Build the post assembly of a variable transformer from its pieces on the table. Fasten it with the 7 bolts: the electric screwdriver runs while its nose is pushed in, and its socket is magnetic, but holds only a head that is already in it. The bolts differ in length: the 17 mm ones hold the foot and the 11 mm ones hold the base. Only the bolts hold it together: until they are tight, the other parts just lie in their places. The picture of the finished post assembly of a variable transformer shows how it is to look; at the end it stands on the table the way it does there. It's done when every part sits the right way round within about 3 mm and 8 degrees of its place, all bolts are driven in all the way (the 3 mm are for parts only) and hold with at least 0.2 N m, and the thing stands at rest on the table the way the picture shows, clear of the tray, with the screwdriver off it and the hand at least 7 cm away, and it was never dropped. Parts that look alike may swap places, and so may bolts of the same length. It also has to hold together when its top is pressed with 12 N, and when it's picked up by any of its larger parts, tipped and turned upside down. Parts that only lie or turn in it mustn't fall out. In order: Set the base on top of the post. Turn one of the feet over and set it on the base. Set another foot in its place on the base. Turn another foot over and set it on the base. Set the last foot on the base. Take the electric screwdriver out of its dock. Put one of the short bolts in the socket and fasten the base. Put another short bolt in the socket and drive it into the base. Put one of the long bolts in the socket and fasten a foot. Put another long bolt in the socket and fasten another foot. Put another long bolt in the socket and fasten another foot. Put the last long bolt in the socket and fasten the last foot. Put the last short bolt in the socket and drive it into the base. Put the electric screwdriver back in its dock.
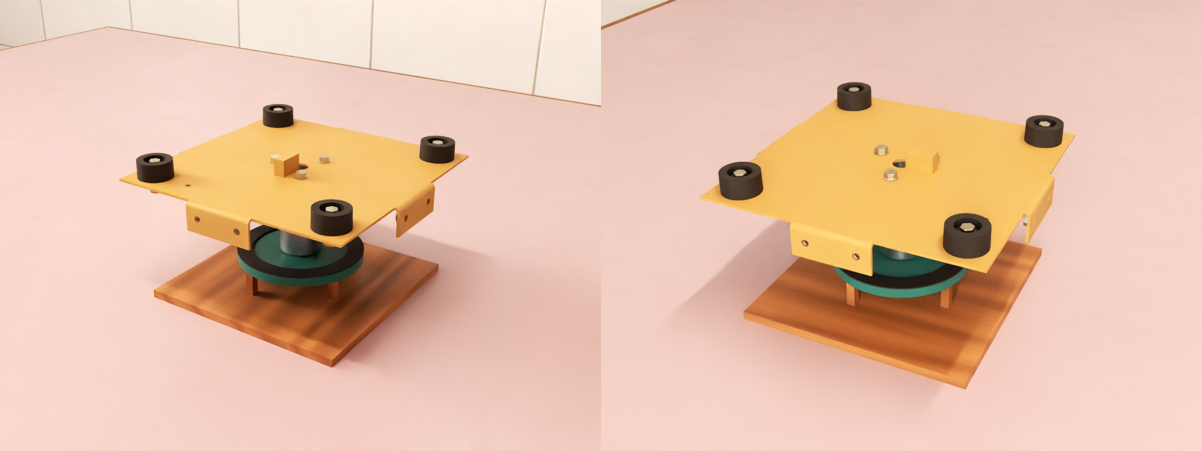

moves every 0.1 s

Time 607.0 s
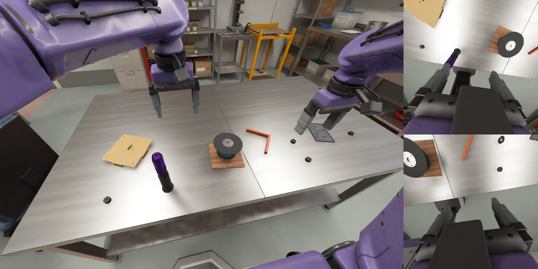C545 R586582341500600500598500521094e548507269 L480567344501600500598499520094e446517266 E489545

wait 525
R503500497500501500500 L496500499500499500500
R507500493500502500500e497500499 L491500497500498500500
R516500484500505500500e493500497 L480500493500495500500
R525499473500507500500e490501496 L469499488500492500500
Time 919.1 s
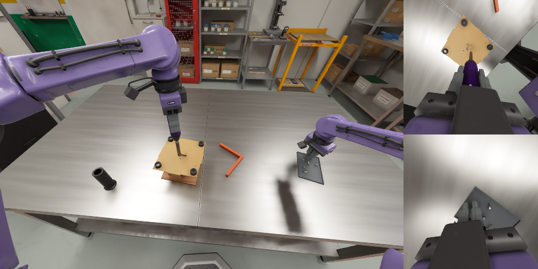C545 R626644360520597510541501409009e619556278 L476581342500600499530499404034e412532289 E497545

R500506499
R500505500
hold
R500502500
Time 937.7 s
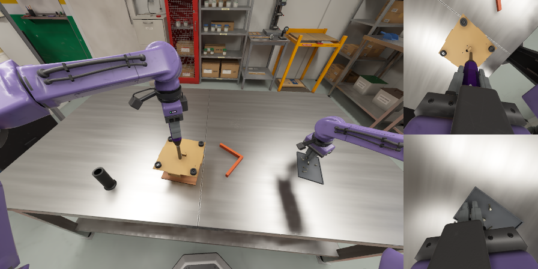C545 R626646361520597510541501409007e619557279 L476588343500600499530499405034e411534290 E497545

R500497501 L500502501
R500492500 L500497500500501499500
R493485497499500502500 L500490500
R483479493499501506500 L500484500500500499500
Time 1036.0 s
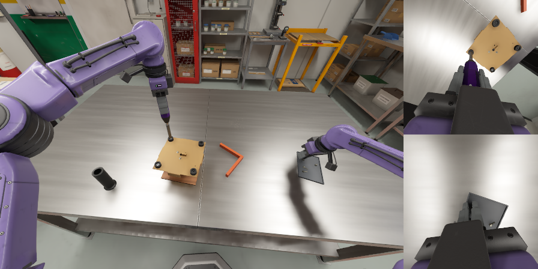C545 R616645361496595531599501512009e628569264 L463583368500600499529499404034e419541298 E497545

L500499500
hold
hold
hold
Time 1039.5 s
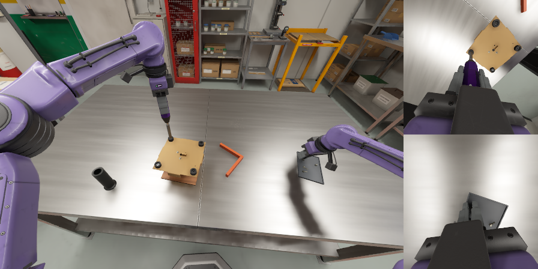C545 R616645361496595531599501512009e628569264 L463583368501600499529499404034e419541298 E497545

L500504499
L500505499
L500506500
L500506500
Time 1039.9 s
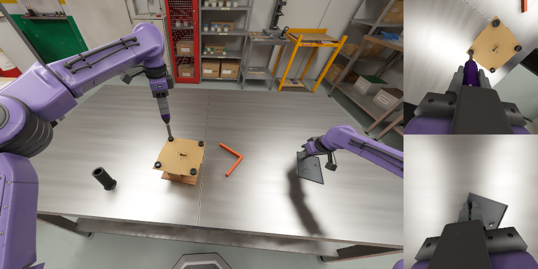C545 R616645361496595531599501512009e628569264 L463584368501600500529500404034e419541298 E497545

hold
hold
L499505500
hold
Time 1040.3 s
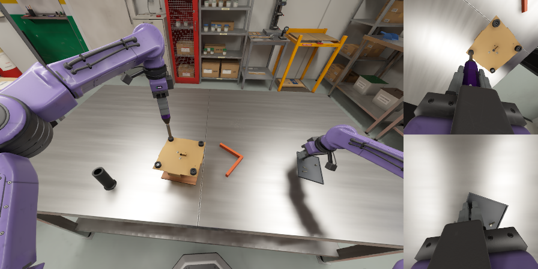C545 R616645361496595531599501512009e628569264 L463584368501600500529500404034e419542298 E497545

hold
hold
hold
L500505500
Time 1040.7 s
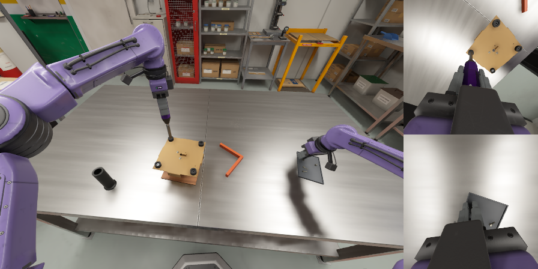C545 R616645361496595531599501512009e628569264 L463584368501600500529500404034e418542298 E497545

hold
hold
hold
hold
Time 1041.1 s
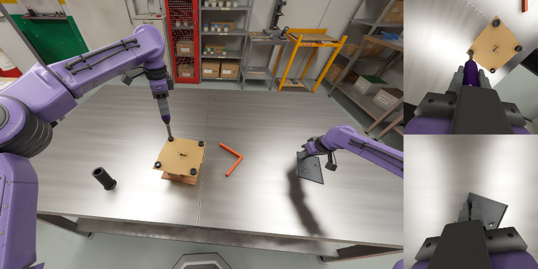C545 R616645361496595531599501512009e628569264 L463584368501600500529500404034e418542298 E497545

L500505500
hold
hold
hold
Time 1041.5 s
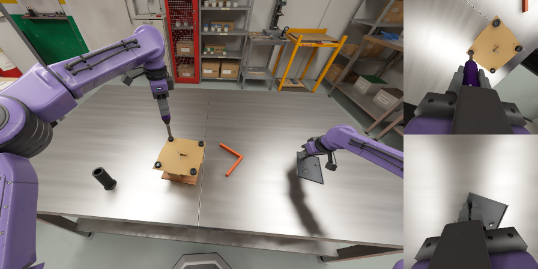C545 R616645361496595531599501512009e628569264 L463585368500600500529500404034e418542298 E497545

L499505500
hold
L500505500
hold
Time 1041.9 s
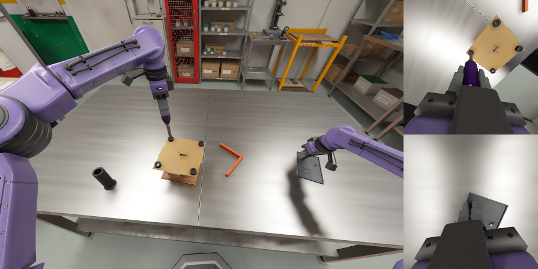C545 R616645361496595531599501512009e628569264 L463585368501600500529500404034e418542298 E497545

hold
hold
hold
L500505501
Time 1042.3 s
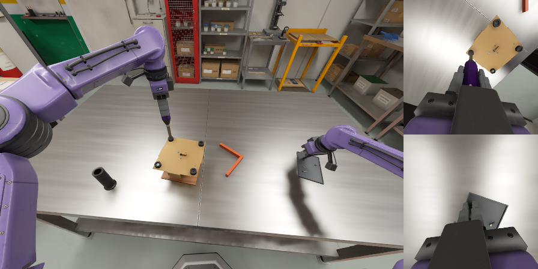C545 R616645361496595531599501512009e628569264 L463585368500600500529500404034e418542298 E497545

hold
L500505500
hold
hold
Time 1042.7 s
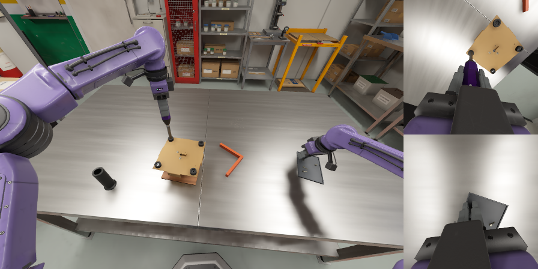C545 R616645361496595531599501512009e628569264 L463585368500600500529500404034e418542298 E497545

hold
hold
hold
hold
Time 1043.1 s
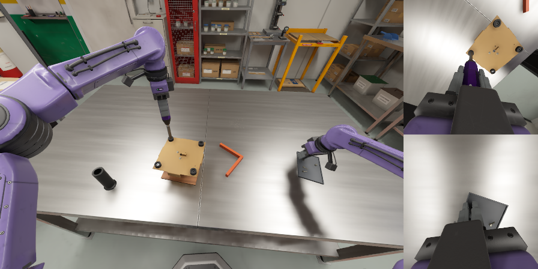C545 R616645361496595531599501512009e628569264 L463585368500600500530500404034e418542298 E497545

hold
hold
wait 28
R500500500500500500491
hold
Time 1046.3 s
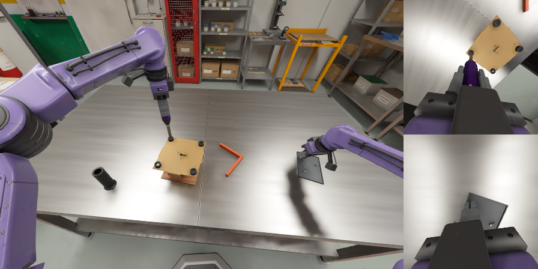C545 R616645361496595531599501512003e628569264 L463585368500600500529500404034e418542298 E497545

hold
hold
R499497501 L499501500
R499492501 L499497500
R494485498499502502500 L499491500
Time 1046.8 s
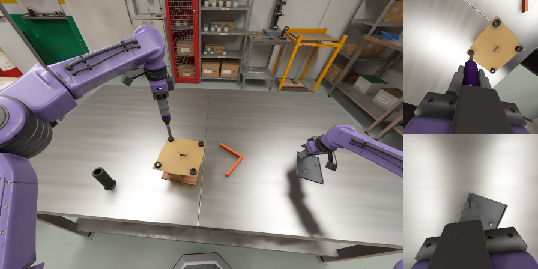C545 R616644361496595531599501512003e628569264 L463585368501600500529500404034e418542298 E497545

R485480493497506506500 L499486499
R471477486495511513500 L504480495500497500500
R456476479492517519500 L511472487501492500500
R445477473489521524500 L522470477502485501500
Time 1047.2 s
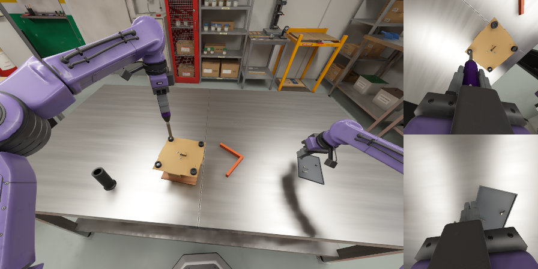C545 R607637357487595527599514499003e629570261 L465579366501600499533499406034e420539296 E497545

R437479471486524526500 L531472466501477500500
R434481471483525527500 L538476459500471500500e507472481
R433483470481525527500 L542479454500467500500
R433484469480524527500 L545483451499465500500
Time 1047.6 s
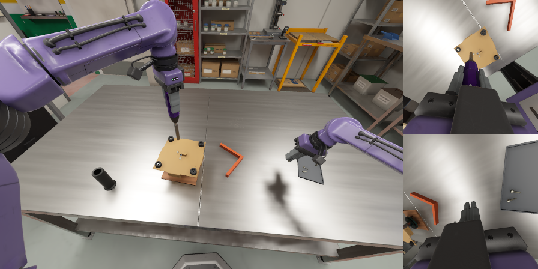C545 R588631348466593517588537470003e630571259 L476572354500600500560500420034e422531291 E497545

R432484468479524526500 L546486449499465500500
R432486468477524526500 L546489448499464500500
R431487469475523525500 L547492448500464500500e521473473
R431489469474522524500 L546494449500463500500
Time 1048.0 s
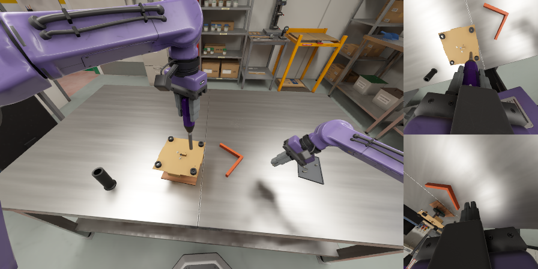C545 R567627339446584507565547440003e630571258 L490569339500600500585500448034e428522283 E497545

R431490470473521523500 L546495449500463499500
R431490469472520522500e498496508 L545498450500464499500
R430490469471519521500 L543501452500466499500
R429489468471518520500 L539505457500470500500
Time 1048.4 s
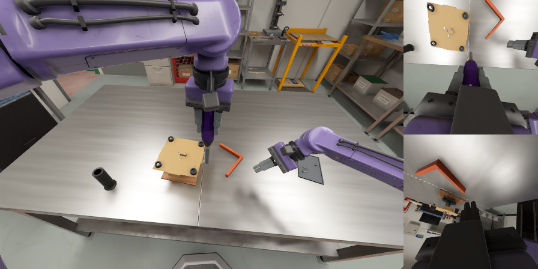C545 R546624330429570498540538416003e629569261 L504569325501600500598499482034e435515274 E497545

R429488469471517519500 L532509464499475500500
R430488471471515517500 L523511474499481500500
R434489473472513516500 L514512484
R441491477476510514500 L507509491500494499500
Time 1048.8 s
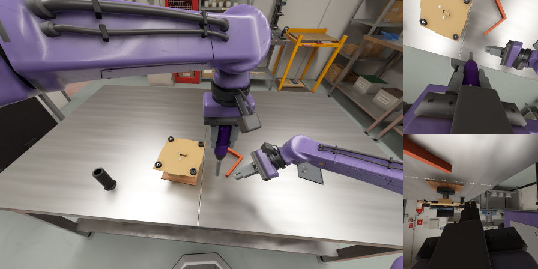C545 R525621321417555490521516404003e626565268 L511573317500600500600500502034e442512268 E497545

R450494481480508511500
R461495486486506508500 L501502498
R472497490491504505500
R482498494
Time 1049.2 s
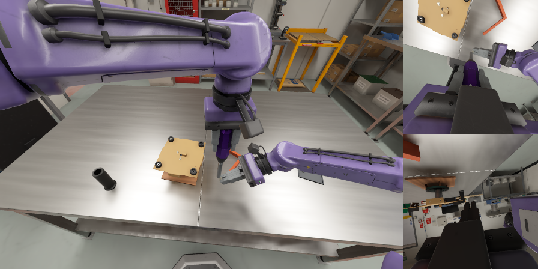C545 R513619317412546488515502401003e623562275 L512574316501600500600499503034e442512267 E497545

hold
hold
hold
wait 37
L499501499e498503502
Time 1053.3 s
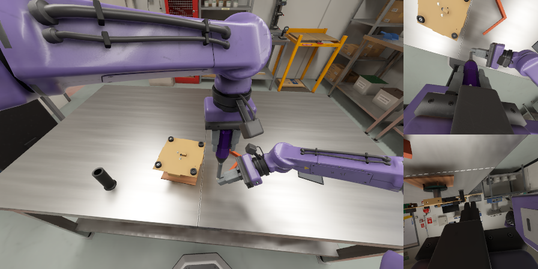C545 R511619316412545488514501401003e622562276 L511574316501600500600499503034e442512267 E497545

L498502499
L498504499
L499504500
L500504500
